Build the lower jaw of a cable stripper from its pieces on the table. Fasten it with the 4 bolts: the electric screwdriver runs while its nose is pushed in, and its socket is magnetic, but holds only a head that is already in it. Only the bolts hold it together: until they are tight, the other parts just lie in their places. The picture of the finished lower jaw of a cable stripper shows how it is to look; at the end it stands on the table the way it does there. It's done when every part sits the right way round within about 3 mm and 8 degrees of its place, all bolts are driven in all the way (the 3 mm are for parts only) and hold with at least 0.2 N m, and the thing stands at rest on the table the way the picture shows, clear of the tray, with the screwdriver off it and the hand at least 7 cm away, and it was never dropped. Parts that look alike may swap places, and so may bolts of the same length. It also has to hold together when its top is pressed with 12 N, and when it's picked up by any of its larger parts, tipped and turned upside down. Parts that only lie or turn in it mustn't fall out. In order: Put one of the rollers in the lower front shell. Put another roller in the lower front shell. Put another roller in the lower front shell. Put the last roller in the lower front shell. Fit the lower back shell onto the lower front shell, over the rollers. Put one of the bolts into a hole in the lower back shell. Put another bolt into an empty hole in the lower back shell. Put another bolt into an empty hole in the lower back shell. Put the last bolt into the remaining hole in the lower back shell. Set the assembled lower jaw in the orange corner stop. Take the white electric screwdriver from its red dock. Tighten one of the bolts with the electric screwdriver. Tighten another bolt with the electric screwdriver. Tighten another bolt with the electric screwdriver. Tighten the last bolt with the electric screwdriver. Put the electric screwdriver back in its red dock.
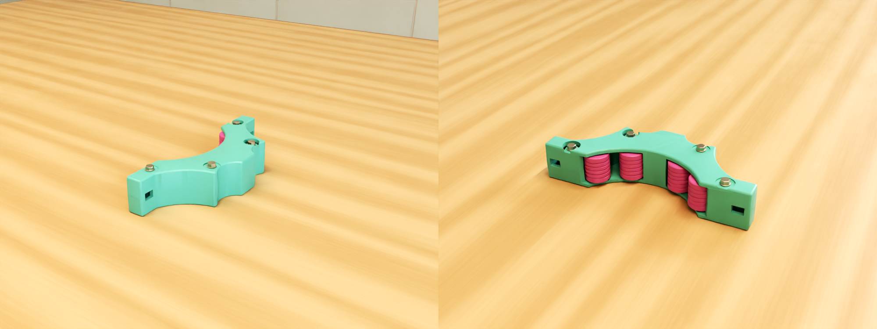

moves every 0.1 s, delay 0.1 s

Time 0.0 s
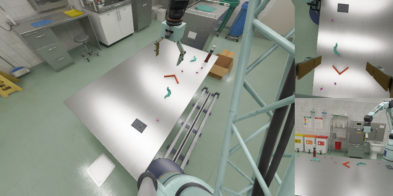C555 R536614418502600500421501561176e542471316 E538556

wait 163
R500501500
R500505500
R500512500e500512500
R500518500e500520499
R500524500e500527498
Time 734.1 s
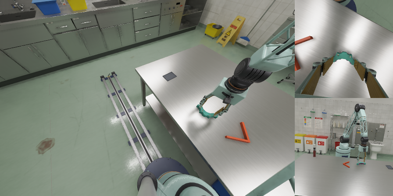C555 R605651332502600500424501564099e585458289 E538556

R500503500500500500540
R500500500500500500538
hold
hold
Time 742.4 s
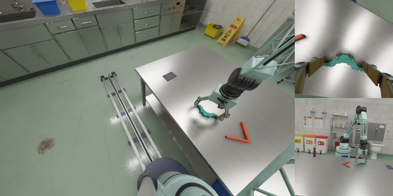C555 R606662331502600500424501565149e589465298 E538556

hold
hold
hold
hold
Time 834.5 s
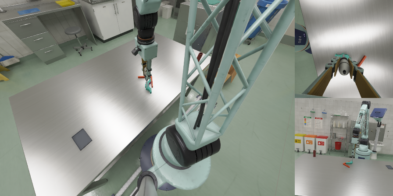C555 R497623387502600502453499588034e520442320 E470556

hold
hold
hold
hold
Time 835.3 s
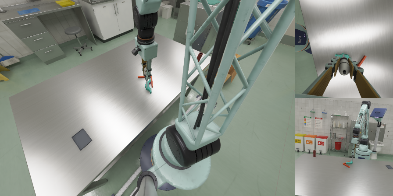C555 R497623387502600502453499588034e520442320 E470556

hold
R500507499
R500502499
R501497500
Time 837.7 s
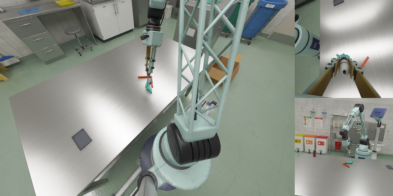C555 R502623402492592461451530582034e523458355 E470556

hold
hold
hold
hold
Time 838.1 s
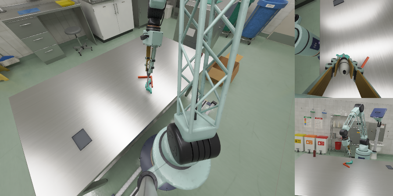C555 R502623402492592461451530582034e523458355 E470556

hold
hold
hold
hold
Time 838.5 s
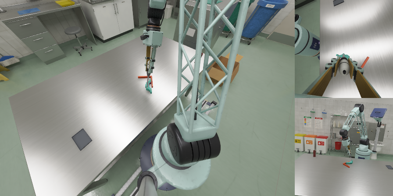C555 R502623402492592461451530582034e523458355 E470556

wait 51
R500498500
R500492500501500500500
R501486499503500499500
R502481492507499498500
R502479484510499498500
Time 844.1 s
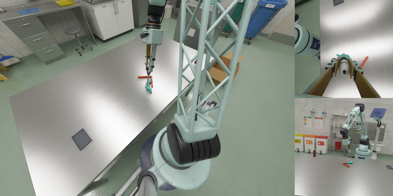C556 R502619401492593464451528583034e523456352 E470556

R504480475513500497500
R505484469514500497500
R506489464514500496500
R506495463513501496500
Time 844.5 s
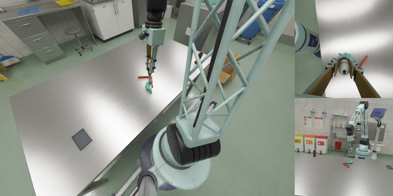C555 R504612390496599484452512587034e525444328 E470556

R505503471511501497500
R503510482508501498500
R502513492504501499500
R501512498502500499500
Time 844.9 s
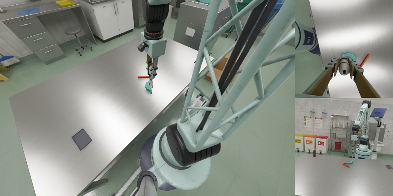C555 R505615379500600501454499589034e527438307 E470556

R500507500
R500502500
hold
R500499500
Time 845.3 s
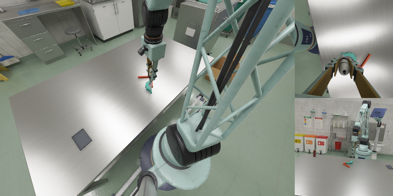C555 R506618379501600502453499588034e526438309 E470556

hold
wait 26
R501500500
R503500501
R503501502
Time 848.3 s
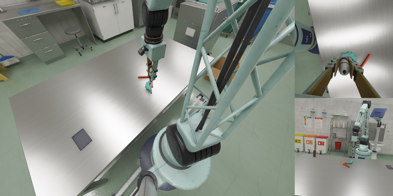C555 R506618379501600502453499588034e526438309 E470556

R502502502
R501503501
R500502500
R500501500
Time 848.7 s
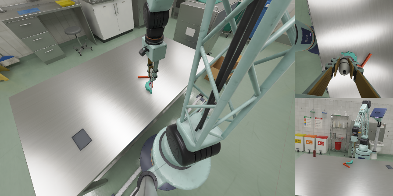C555 R507619379501600502453499588034e526439311 E470556

R500501500
R500501500
R500502500
hold
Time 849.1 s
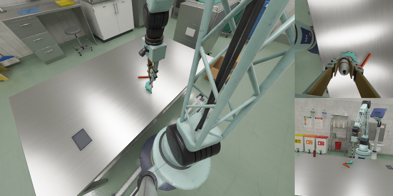C555 R507620380501600502453499588034e526439311 E470556

hold
hold
hold
hold
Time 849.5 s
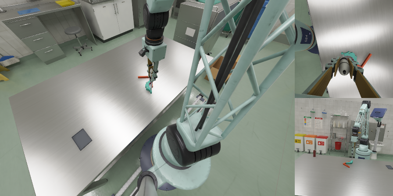C555 R507620380501600502453499588034e526439311 E470556

hold
R500502500
R500503500
hold
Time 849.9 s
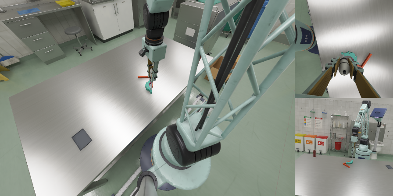C555 R507620380501600502453499588034e526439312 E470556

hold
hold
R499503499
hold
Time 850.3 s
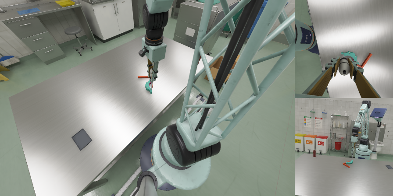C555 R507620380501600502453499588034e526439312 E470556

hold
hold
R500503500
hold
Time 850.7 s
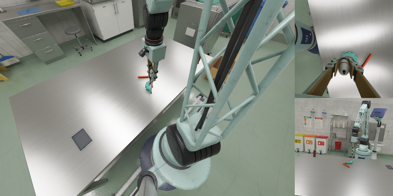C555 R507621379501600501453500588034e525439312 E470556

hold
hold
hold
hold
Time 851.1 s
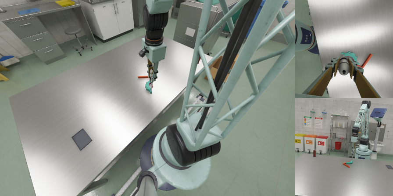C555 R507621379501600501453499588034e525439313 E470556

R500502501
hold
R500500501
R500497501
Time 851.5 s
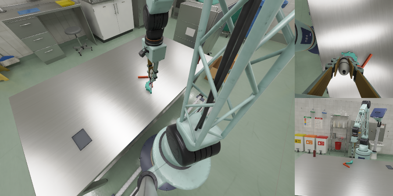C555 R507621379501600501453500588034e525439313 E470556

R500495501
R500496500
R500497500
hold
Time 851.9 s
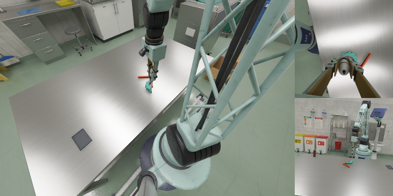C555 R507620380501600502453498588034e526439311 E470556

hold
hold
R500500500
R500502500
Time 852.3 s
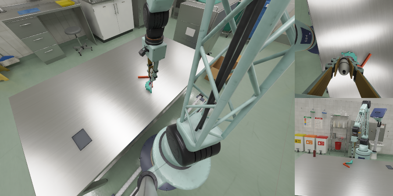C555 R507620380501600502453499588034e526439311 E470556

R500504500
R500504500
R500504500
hold
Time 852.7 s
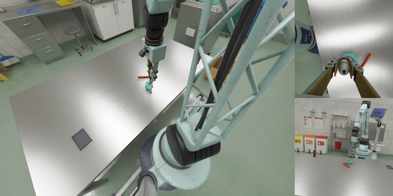C555 R507621380501600502453499588034e525439313 E470556

hold
R500502500
R500503500
R500503500
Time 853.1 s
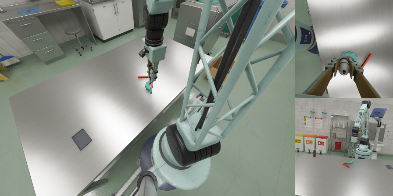C555 R507621380501600502453499588034e525439313 E470556

R500503500
hold
hold
hold
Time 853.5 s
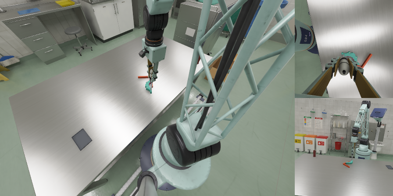C555 R507621380501600502453499588034e525440313 E470556

hold
hold
hold
R500503500
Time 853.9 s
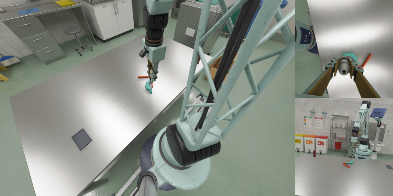C555 R507622380501600502453499588034e525440313 E470556

R500504500
R500505500
R500505500
R500505500
